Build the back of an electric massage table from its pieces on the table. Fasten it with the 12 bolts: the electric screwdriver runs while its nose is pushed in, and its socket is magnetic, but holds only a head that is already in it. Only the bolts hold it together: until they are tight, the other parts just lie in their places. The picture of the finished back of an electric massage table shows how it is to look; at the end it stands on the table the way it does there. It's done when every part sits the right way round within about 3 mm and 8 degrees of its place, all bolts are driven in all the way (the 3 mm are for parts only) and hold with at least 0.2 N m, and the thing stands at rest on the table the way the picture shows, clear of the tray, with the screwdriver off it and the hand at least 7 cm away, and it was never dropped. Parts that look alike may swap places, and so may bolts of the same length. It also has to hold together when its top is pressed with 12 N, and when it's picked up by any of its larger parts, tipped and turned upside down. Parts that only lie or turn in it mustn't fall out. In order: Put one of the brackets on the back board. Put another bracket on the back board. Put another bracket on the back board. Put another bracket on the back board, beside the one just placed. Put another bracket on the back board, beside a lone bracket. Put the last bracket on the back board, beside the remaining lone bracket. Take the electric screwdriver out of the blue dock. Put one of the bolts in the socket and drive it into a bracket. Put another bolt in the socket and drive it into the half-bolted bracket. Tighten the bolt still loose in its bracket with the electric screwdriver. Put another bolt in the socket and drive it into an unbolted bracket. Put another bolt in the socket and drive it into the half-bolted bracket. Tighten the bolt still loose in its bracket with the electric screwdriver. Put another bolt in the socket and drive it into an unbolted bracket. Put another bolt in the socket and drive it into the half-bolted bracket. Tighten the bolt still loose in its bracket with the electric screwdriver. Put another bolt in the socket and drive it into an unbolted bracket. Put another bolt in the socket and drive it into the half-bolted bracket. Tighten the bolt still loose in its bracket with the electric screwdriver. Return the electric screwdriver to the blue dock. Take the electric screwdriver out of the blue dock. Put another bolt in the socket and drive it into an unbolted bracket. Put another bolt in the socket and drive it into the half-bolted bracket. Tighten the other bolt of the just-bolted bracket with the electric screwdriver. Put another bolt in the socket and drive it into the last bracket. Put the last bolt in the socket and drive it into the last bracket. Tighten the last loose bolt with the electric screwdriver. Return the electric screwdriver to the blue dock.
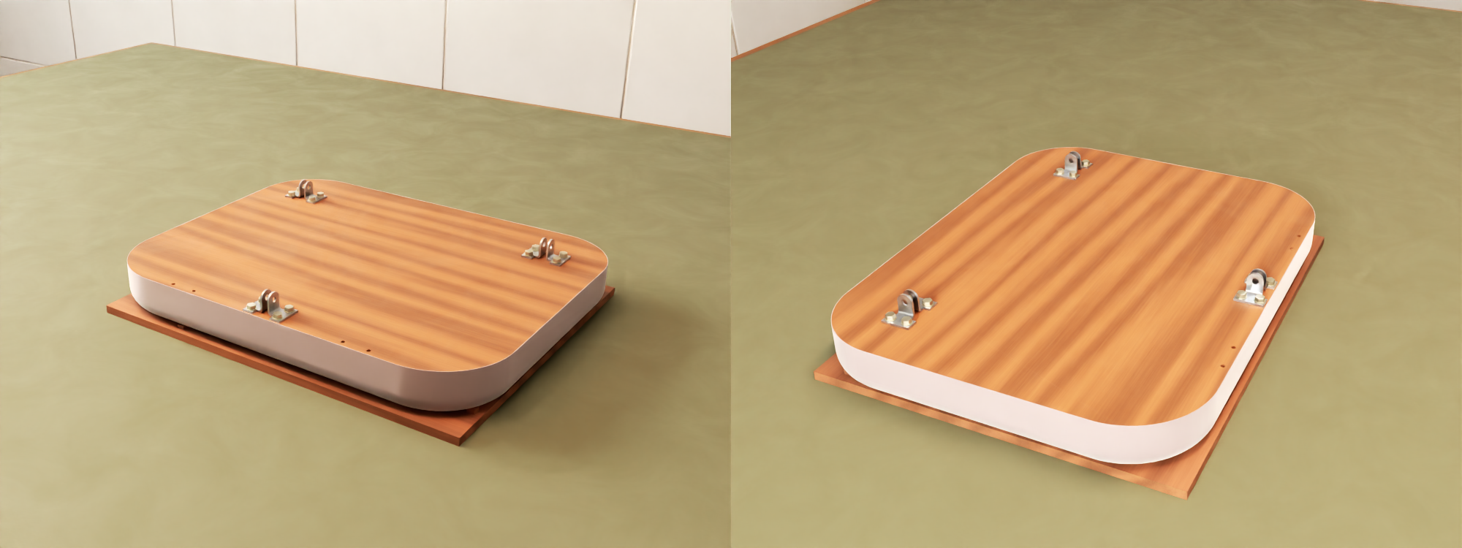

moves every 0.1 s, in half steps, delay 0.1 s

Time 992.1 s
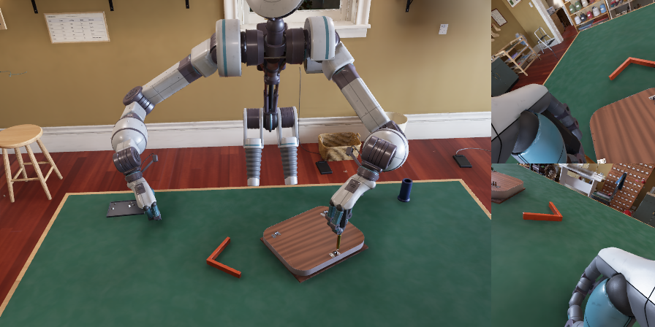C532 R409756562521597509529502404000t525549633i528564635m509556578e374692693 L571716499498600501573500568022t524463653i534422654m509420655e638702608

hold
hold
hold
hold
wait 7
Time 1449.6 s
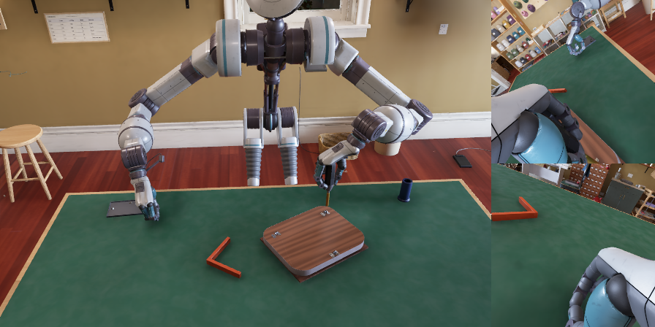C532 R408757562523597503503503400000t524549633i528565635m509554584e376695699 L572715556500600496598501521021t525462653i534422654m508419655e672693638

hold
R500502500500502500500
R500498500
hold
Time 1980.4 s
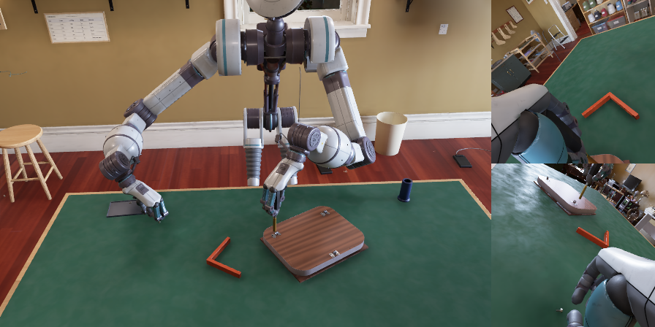C532 R408751554503600504587500451002t524542633i527575636m509554593e379699673 L521716523497600497562504578022t526461653i534418654m508420654e610719611

R499508496493476498500
R500506500498488499500
hold
hold
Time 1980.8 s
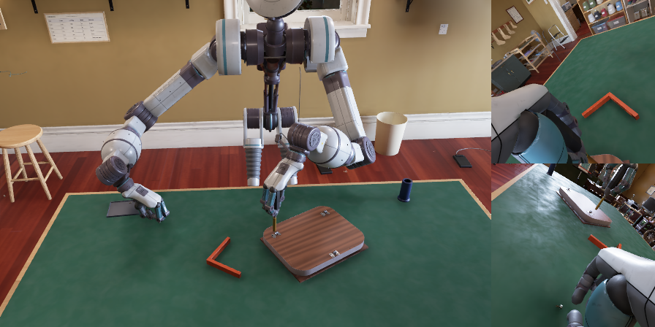C532 R408753553504600501594497466002t524542633i527575636m509554593e380700669 L521715523497600497562504578022t526461653i534418654m508420654e610719611

R500500500
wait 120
Lt499474491
hold
hold
hold
R502502501502500499500
R505504505508498500500
R508508508512498499500
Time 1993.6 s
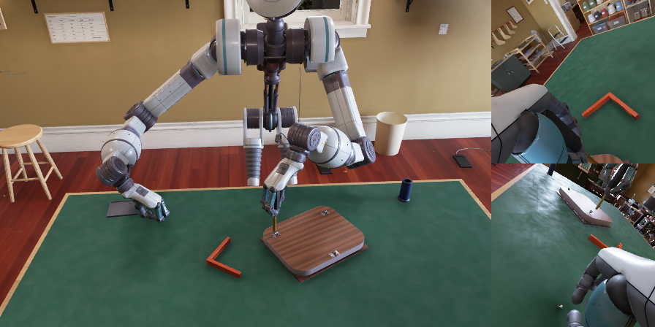C532 R408753553504600502594497465002t524542633i527575636m509554593e380700668 L521715523497600497562504578022t526461653i534418654m508420654e610719611

R511510509514498498500
R511516511518498499500
R509516510518498499500
R508518508516500500500
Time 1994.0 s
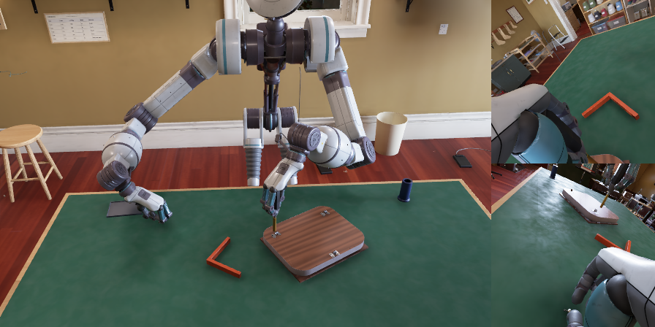C532 R410756556504599514594500467002t524542633i527575636m509554593e381700665 L521715523497600497562504578022t526461653i534418654m508420654e610719611

R508518506512500499500
R505516503510500499500
R502512501
R501508502
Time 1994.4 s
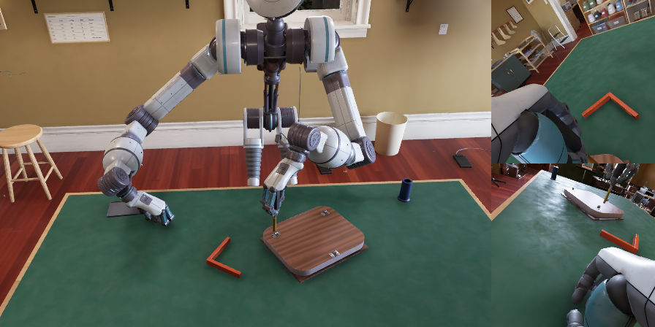C532 R412759557505597522594502467002t524542633i527575636m509554593e382701660 L521715523497600497562504578022t526461653i534418654m508420654e610719611

R500504500
hold
hold
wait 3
Rt500503500i500497500
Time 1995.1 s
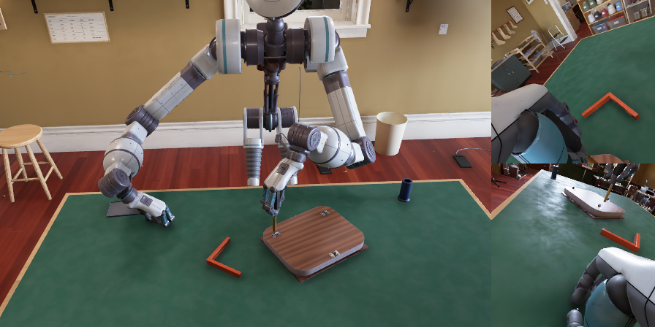C532 R412760557505597522594502467002t524542633i527574635m509554593e382701660 L521715523497600497562504578022t526461653i534418654m508420654e610719611

Rt500506500i500495500
hold
Rt500504500i501495500
Rt500503500i501495500
Rt500503500
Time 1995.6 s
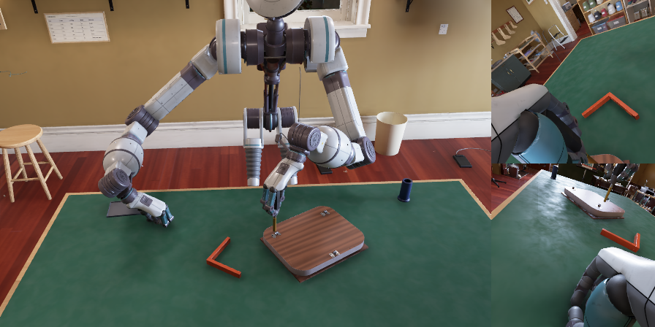C532 R412760557505597522594502467000t524548633i527568636m509554593e382701660 L521715523497600497562504578022t526461653i534418654m508420654e611719611

Rt500499500i500500499
Rt500500499i500499498m500500498
Rt500501498i500498498m500499496
Rt500503499i500497499
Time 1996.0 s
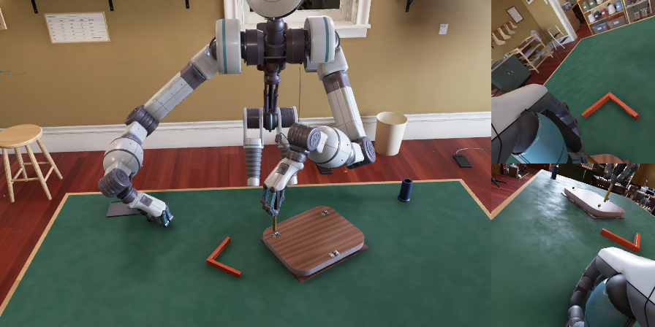C532 R412760557505597522594502467000t524548632i528566634m509554592e382701660 L521715523497600497562504578022t526461653i534418654m508420654e611719611

R500498500m500500496
R500494500t500502500m500500496
R500492500m500500496
R500488500m500500497
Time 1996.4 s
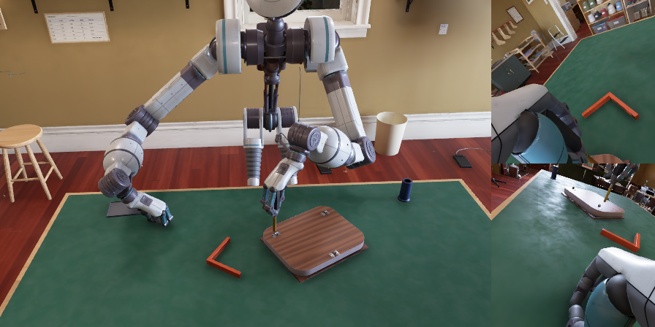C532 R412759557505597522594502467000t524549632i528565635m509554587e382701660 L521715523497600497562504578022t526461653i534418654m508420654e611719611

R501486502m500501497
R501486502
R500490500
hold
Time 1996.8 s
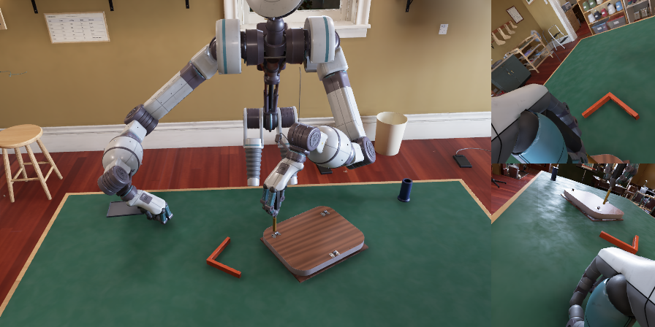C532 R412757557505597522594502467000t524549632i528565635m509554583e382700661 L521715523497600497562504578022t526461653i534418654m508420654e610719611

hold
hold
hold
Re506510500
Rt501502499i501497499
